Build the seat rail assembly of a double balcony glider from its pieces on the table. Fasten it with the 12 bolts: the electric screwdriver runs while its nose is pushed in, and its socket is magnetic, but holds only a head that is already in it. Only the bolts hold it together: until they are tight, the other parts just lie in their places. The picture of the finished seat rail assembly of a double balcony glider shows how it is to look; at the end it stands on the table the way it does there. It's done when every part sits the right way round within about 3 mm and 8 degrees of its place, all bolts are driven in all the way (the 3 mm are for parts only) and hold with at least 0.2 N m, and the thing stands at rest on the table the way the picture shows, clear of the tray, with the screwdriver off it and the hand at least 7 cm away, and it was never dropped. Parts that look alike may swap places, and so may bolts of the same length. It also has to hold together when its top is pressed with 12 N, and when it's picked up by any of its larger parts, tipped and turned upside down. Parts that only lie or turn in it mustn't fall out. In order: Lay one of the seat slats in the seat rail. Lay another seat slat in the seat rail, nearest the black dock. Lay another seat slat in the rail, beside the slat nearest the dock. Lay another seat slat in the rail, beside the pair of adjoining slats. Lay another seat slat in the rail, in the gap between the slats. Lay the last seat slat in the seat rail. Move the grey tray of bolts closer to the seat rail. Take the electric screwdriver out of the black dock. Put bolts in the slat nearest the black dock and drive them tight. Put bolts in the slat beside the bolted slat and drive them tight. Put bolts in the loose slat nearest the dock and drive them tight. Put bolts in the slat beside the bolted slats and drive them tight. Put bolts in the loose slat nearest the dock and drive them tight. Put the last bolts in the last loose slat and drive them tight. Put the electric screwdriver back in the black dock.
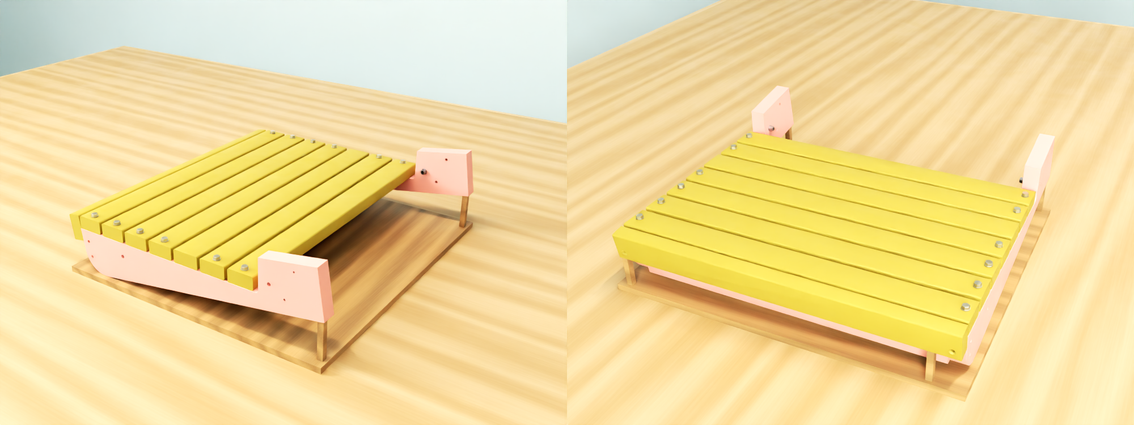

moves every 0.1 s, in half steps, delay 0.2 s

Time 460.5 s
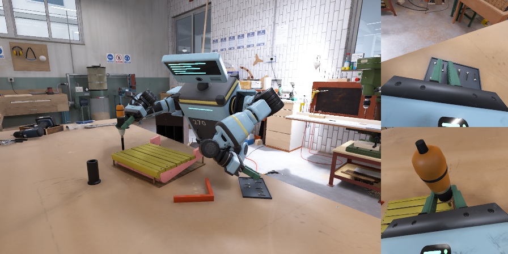C513 R418557492450556434421500561035e408559587 L563593440586550493492500400013e577526468

R500508500
hold
R500508500
hold
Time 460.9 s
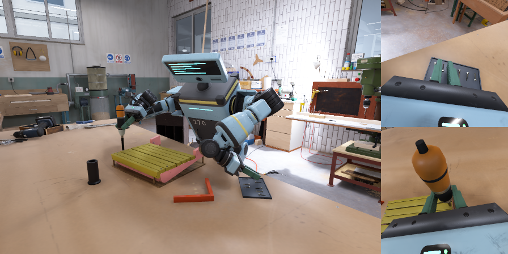C513 R418557492449556434421500561035e408559587 L563593440586550493492500400013e577526468

R500508500
hold
R500508500
hold
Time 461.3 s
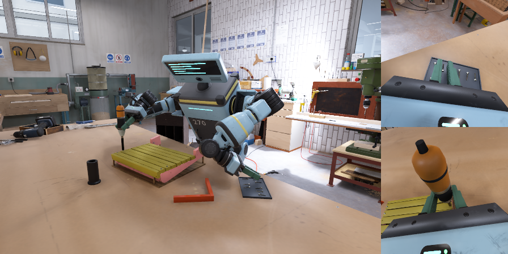C513 R418558492449556434421500561035e408559587 L563593440586550493492500400013e577526468

R500508500
hold
hold
R500508500
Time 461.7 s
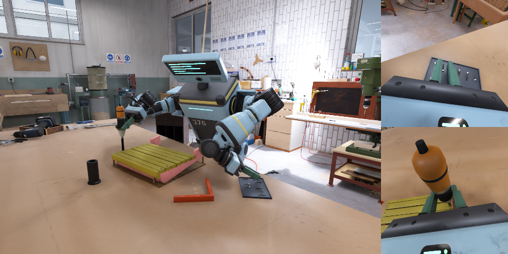C513 R418558492449556434421500561035e408560587 L563593440586550493492500400013e577526468

hold
hold
R500508500
hold
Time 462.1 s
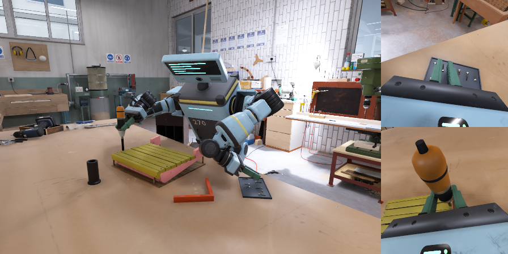C513 R418558492449556434421500561035e408560587 L563593440586550493492500400013e577526468

R500508500
hold
R500510500
hold
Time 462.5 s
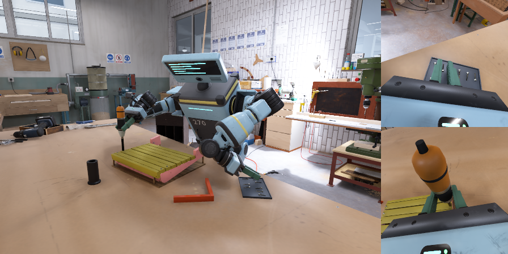C513 R418558492449555434421500561035e408560587 L563593440586550493492500400013e577526468

hold
hold
hold
hold
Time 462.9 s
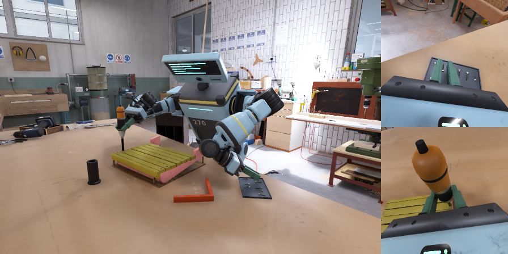C513 R418559492449555434421500561035e408560587 L563593440586550493492500400013e577526468

hold
R500508500
hold
hold
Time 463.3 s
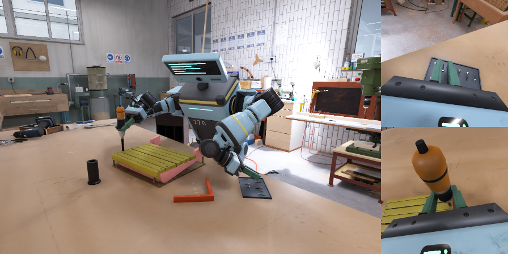C513 R418559492449555434421500561035e408560587 L563593440586550493492500400013e577526468

Re521546486
hold
R498498499e504502495
R497478500e490464500
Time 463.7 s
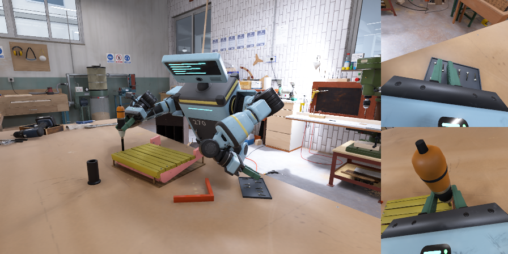C513 R418559492449555434421500561035e411566586 L563594440586550493492500400013e577527468

R497470500e488460499
R500462503e491462498
R500476503
hold
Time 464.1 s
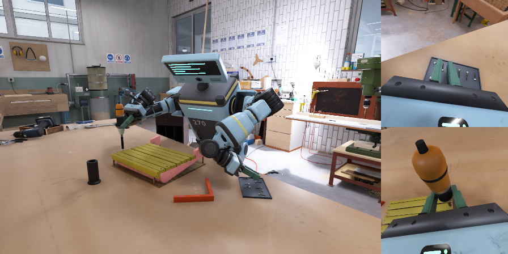C513 R418554492450557435421500561035e409558585 L563593440586550493492500400013e577526468

hold
hold
hold
R502498501
hold
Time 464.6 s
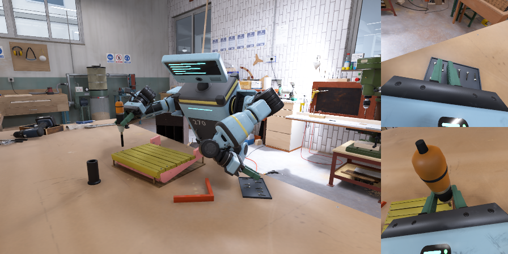C513 R417553492450557435421500561035e409558585 L563593440586550493492500400013e577526468

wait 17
L499502502
L497506500
L494510501
L494512501
L496512499
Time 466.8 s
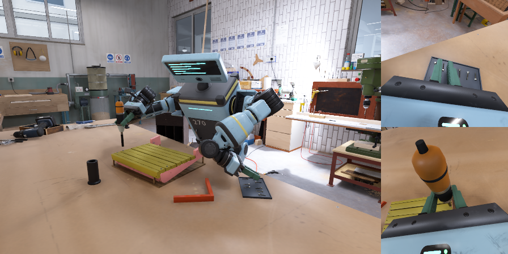C513 R418553492450557435421500561035e409558585 L562594440586550493493500400013e576527468

L498510499
L500508500
L500508500
L500506500
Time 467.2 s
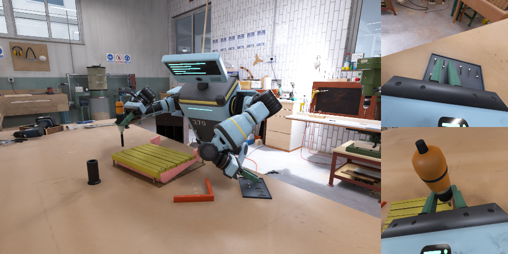C513 R418553492450557435421500561035e409558585 L561597440586550494493500400013e575528468

L500506500
L501506498500500500487
L502500501
hold
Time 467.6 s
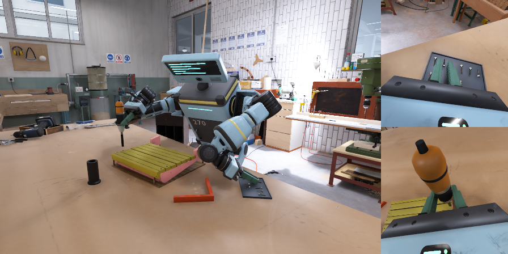C513 R418553492450556435421500561035e409558585 L561598440587550493493500400013e574529468

hold
hold
hold
hold
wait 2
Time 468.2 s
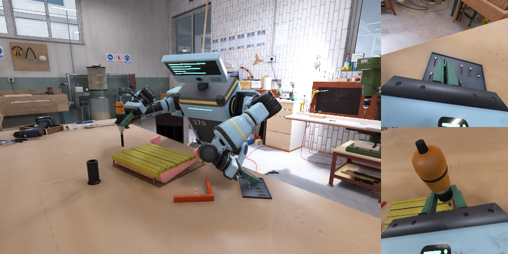C513 R418553492450557435421500561035e409558585 L561598440587550493493500400006e575529468

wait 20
R502496501 L501500498
R500486510500498500500e490484510 L500484500
R499474522500494500500e482468524 L496466502499502502500
R496470548500488500500 L478448509502504507500
R495474572500480500500 L458438516506504512500
R492484592500474500500 L435440529508506519500e489456511
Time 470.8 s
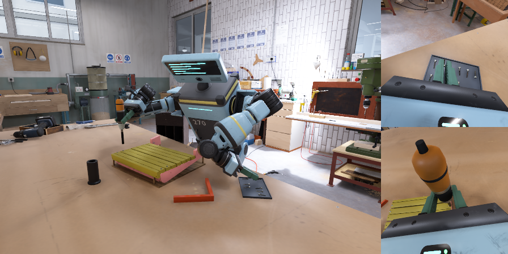C513 R417548497453557432418500557035e405553591 L560591441585552492491500400006e576525468

R491488604500472500500 L421448538510508523500
R494492609500472500500 L411458540511510526500
R500492606500472500500 L408470538509510527500
R500496596500474500500 L404478537511510529500
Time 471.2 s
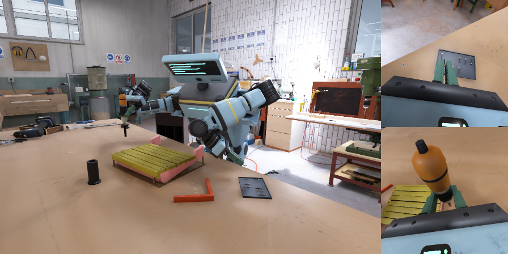C513 R416546518467556424408500540035e398555615 L543580448575565491484505401006e572517471

R495500582500478500500 L402480539512510530500
R497502560500484500500 L401480540512512530500
R501502541500488500500 L400482542512512530500e460486512
R501500521 L399488546512512530500
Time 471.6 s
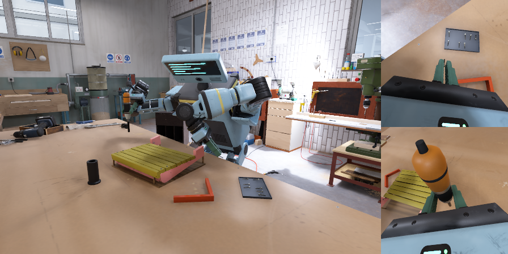C513 R415546536480556420403500525035e397553640 L522575456558581492475509404006e564515472

L399490546512510530500
L396494544512510530500
L396494541511512531500
L397494542511512531500
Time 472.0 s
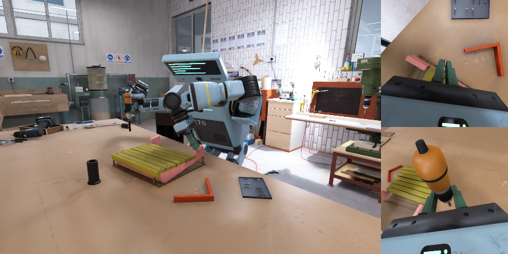C513 R415546539482556419402500522035e398552645 L499572466539592496465511407006e554514475

L399494543511512531500
L399496543512512530500
L396498544512512530500
L396498544511510531500
